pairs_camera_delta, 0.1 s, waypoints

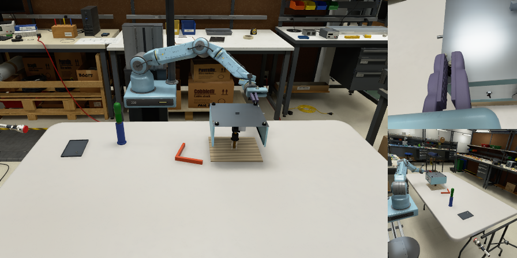R 303 -144 1475, 6 64 -76, -100 2 -6, 6. Base. Camera 811, 1 -87 -49

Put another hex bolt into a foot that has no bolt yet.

position x=+0 y=+2 z=+1 grip=-5 | base forward=+0 left=+0 turn_left=+0.0
